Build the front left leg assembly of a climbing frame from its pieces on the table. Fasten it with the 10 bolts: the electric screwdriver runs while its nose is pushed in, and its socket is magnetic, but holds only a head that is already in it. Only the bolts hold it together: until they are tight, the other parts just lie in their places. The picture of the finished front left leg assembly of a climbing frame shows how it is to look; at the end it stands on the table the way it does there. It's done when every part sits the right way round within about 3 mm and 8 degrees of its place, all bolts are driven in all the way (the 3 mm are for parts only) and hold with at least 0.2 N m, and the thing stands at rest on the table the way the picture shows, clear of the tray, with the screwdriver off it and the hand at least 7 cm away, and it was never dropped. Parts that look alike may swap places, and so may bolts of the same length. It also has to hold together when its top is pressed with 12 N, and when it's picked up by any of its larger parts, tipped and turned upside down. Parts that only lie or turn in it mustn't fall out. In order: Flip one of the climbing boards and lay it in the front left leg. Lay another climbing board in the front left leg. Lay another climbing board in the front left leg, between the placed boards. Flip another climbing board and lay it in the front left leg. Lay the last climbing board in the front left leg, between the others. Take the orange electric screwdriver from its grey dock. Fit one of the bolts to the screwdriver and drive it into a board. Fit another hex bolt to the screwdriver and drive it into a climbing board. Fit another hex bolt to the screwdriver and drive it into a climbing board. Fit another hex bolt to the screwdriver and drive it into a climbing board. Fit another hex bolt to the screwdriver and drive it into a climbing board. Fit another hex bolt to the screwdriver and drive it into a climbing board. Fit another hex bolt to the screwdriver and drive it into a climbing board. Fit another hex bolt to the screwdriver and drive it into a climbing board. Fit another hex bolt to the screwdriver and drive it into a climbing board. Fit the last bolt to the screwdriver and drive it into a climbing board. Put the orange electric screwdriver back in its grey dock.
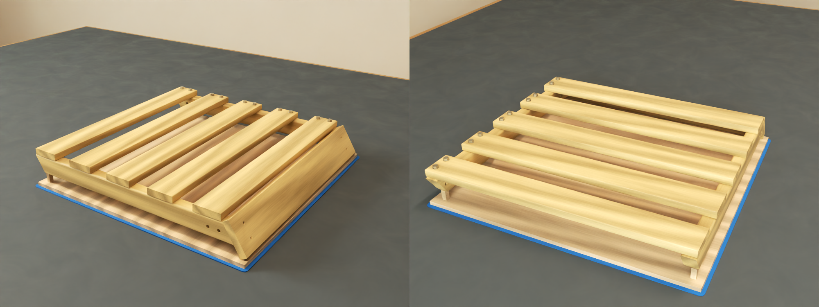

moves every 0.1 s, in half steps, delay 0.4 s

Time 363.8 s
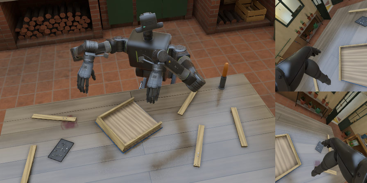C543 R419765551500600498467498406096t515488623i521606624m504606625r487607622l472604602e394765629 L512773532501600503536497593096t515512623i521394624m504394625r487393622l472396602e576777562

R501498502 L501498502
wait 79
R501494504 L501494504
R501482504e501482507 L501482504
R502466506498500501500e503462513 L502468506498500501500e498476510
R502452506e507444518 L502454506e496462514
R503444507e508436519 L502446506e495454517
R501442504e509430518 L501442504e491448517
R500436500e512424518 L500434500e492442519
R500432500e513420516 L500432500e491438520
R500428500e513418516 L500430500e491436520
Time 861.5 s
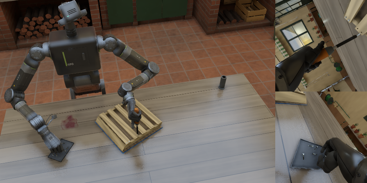C543 R367847494506600495576492436002t517535606i518560608m506543574r490540566l479539559e292801569 L500798506586530459546488588000t565404578i521469574m506472562r489473557l472459570e511794614

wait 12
L497498500
L496500498
L496502498
L496504498
L497506500
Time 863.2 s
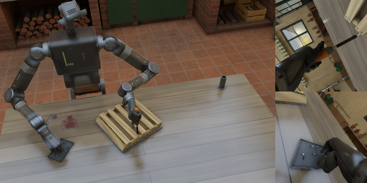C543 R367847494506600495576492436002t517535606i518560608m506543574r490540566l479539559e292801569 L500798506586530459546488588000t565404578i521469574m506472562r489473557l472459570e511794614

L497506500
L498506501
L498504501
L498498501
hold
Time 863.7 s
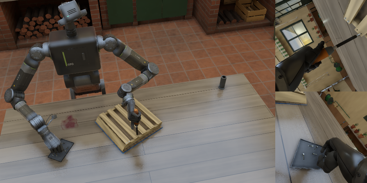C543 R367847494506600495576492436002t517535606i518560608m506543574r490540566l479539559e292801569 L499799506586530459546488588000t565404578i521469574m506472562r489473557l472459570e510795613

hold
hold
hold
hold
hold
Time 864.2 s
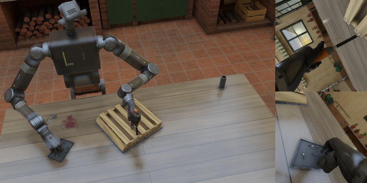C543 R367847494506600495576492436002t517535606i518560608m506543574r490540566l479539559e292801569 L499800506586530459546488588000t565404578i521469574m506472562r489473557l472459570e510795613

hold
hold
hold
hold
hold
hold
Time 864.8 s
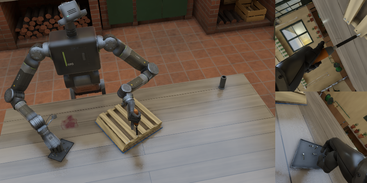C543 R367847494506600495576492436002t517535606i518560608m506543574r490540566l479539559e292801569 L499799506586530459546488588000t565404578i521469574m506472562r489473557l472459570e510795613

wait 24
L501498502
L505498503
hold
L500498500
L497496497
L495496494
L496498498
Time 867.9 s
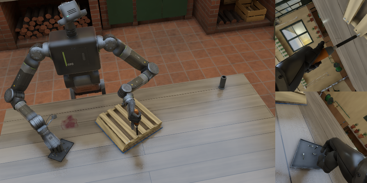C543 R367847494506600495576492436002t517535606i518560608m506543574r490540566l479539559e292801569 L500800506586530459546488588000t565404578i521469574m506472562r489473557l472459570e510795614

L495498504
L496498508
L498498510
L501500507
L504500502
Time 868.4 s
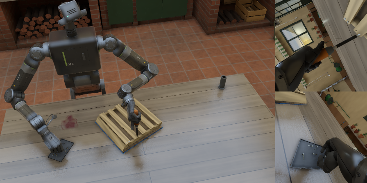C543 R367847494506600495576492436002t517535606i518560608m506543574r490540566l479539559e292801569 L499800505586530459546488588000t565404578i521469574m506472562r489473557l472459570e510796613

L505500496
L506500495
hold
L499498498
L494498499
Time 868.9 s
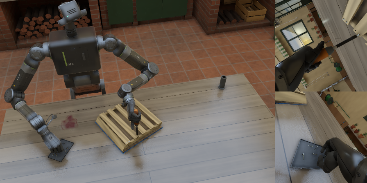C543 R367847494506600495576492436002t517535606i518560608m506543574r490540566l479539559e292801569 L500800507586530459546488588000t565404578i521469574m506472562r489473557l472459570e510795614

L493498498
L494498499
L500500503
hold
hold
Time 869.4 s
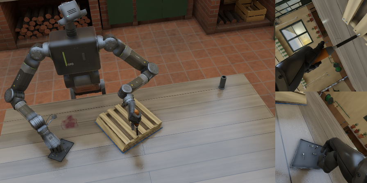C543 R367847494506600495576492436002t517535606i518560608m506543574r490540566l479539559e292801569 L500801506586530459546488588000t565404578i521469574m506472562r489473557l472459570e510796614

hold
hold
hold
Le469534509
hold
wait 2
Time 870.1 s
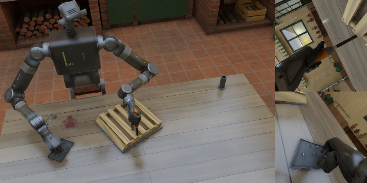C543 R367847494506600495576492436002t517535606i518560608m506543574r490540566l479539559e292801569 L500801506586530459546488588000t565404578i521469574m506472562r489473557l472459570e510796614

hold
hold
hold
hold
hold
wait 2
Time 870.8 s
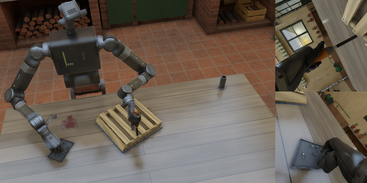C543 R367847494506600495576492436002t517535606i518560608m506543574r490540566l479539559e292801569 L500801506586530459546488588000t565404578i521469574m506472562r489473557l472459570e506800615

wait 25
L500498500
L500500500
L498502501
L498504501
L500502497
L499500493
L499500496
L497500503
L495500509
L494498512
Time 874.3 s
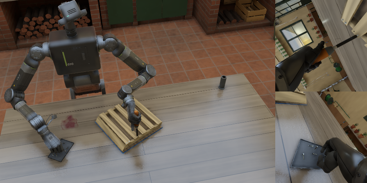C543 R367847494506600495576492436002t517535606i518560608m506543574r490540566l479539559e292801569 L500802506586530459546488588000t565404578i521469574m506472562r489473557l472459570e505800615

L498498507
L503498500
L506498495r500499496
L509498492
L505498493
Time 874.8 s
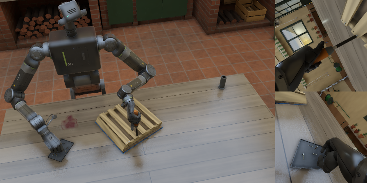C543 R367847494506600495576492436002t517535606i518560608m506543574r490540566l479539559e292801569 L499802507586530459546488588000t565404578i521469574m506472562r489473557l472459570e505801616

L497498500
L491496502
L487498503
L491498505
L501498504
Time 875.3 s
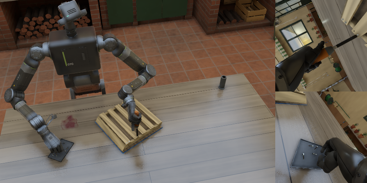C543 R367847495506600495576492436002t517535606i518560608m506543574r490540566l479539559e292801569 L500802505586531459546488588000t565404578i521469573m506472562r489473556l472459570e506800615

L508498504
L512498503
L508498501
L500498497
L493498495
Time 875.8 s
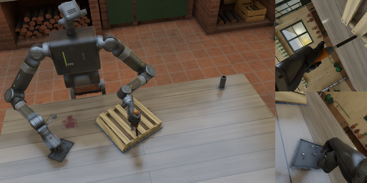C543 R367847494506600495576492436002t517535606i518560608m506543574r490540566l479539559e292801569 L499802506586529459546488588000t565404578i521469574m506472562r489473556l472459570e505801616

L489498493i500501496
L492498496
L497498503
L502498509
L506498511
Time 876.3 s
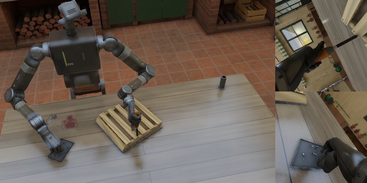C543 R367847494506600495576492436002t517535606i518560608m506543574r490540566l479539559e292801569 L499802506586530459546488588000t565404578i521469573m506472562r489473556l472459570e505801615

hold
L502498499
L499498493
L498498491
hold
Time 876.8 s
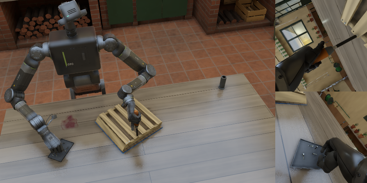C543 R367847494506600495576492436002t517535606i518560608m506543574r490540566l479539559e292801569 L500802506586530459546488588000t565404578i521469574m506472562r489473556l472460570e505801616

L500498503
L499498506
hold
Li500501495
hold
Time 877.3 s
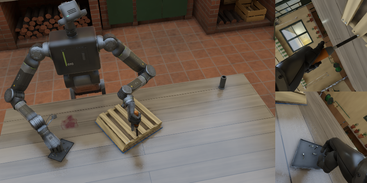C543 R367847494506600495576492436002t517535606i518560608m506543574r490540566l479539559e292801569 L499802505586530459546488588000t566404578i521470573m506472562r489473556l472459570e505801615

hold
Le456542509
hold
hold
hold
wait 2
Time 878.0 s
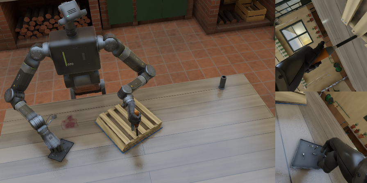C543 R367847494506600495576492436002t517535606i518560608m506543574r490540566l479539559e292801569 L500802506586530459546488588000t565404578i521470573m506472562r489473556l472459570e502804616

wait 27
L500500500
L500506500
L501510502
L501512502
L503512500
L503512500
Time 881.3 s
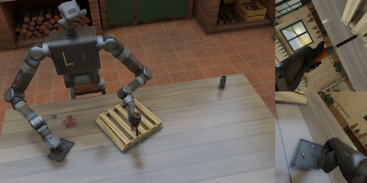C543 R367847494506600495576492436002t517535606i518560608m506543574r490540566l479539559e292801569 L499802506586530459546488588000t565404578i521470573m506472562r489473556l472459570e500806617

L503512500
L503512500
L503512500
hold
L501512502
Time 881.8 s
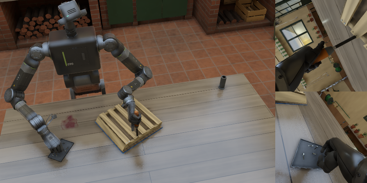C543 R367847495506600495576492436002t517535606i518560608m506543574r490540566l479539559e292801569 L500803506586530459546489588000t565404578i521470573m506472562r489473556l472459570e500806617

hold
hold
hold
hold
hold
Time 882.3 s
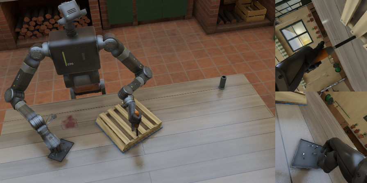C543 R367847495506600495576492436002t517535606i518560608m506543574r490540566l479539559e292801569 L500803506586531459546489588000t565404578i521470573m506472562r489473556l472460570e500806617

L501512502
hold
hold
hold
hold
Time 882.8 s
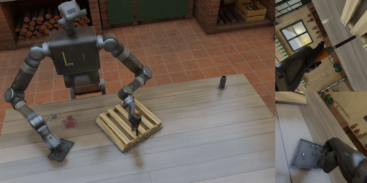C543 R367847495506600495576492436002t517535606i518560608m506543574r490540566l479539559e292801569 L500804506586531459546489588000t565404578i521470573m506472562r489473556l472460570e500806618

hold
hold
L501512502
hold
hold
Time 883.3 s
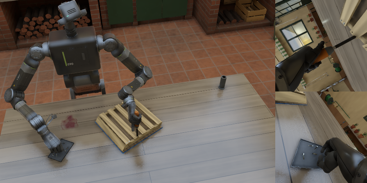C543 R367847495506600495576492436002t517535606i518560608m506543574r490540566l479539559e292801569 L500804506586531459546489588000t565404578i521470573m506472562r489473556l472460570e499806618

hold
L502512499
hold
hold
hold
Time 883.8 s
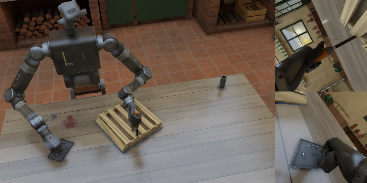C543 R367847495506600495576492436002t517535606i518560608m506543574r490540566l479539559e292801569 L500804506586531459546489588000t565404578i521470573m506472562r489473556l472460570e499806618

hold
hold
hold
L501512502
hold
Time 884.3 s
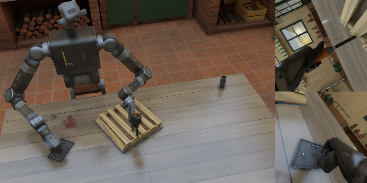C543 R367847495506600495576492436002t517535606i518560608m506543574r490540566l479539559e292801569 L500804506586531459546489588000t565404578i521470573m506472562r489473556l472460570e499806618

hold
hold
hold
hold
hold
